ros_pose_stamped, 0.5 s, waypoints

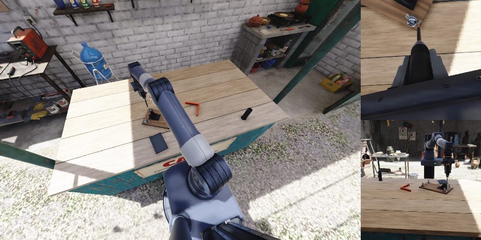R 743 189 969, 14 3 -99, -25 97 0, 32. Base. Camera 11 132 1604, 54 -18 -82, -31 -95 0
pose: {position: {x: 0.7435, y: 0.1894, z: 0.9691}, orientation: {x: -0.128, y: 0.989, z: 0.007, w: 0.071}}
gripper: {position: 0.0322}
base: {forward: 0.0000, left: 0.0000, turn_left: 0.000}

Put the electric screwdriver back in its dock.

pose: {position: {x: 0.7422, y: 0.1856, z: 0.9751}, orientation: {x: -0.124, y: 0.989, z: 0.010, w: 0.076}}
gripper: {position: 0.0003}
base: {forward: 0.0000, left: -0.0007, turn_left: 0.000}
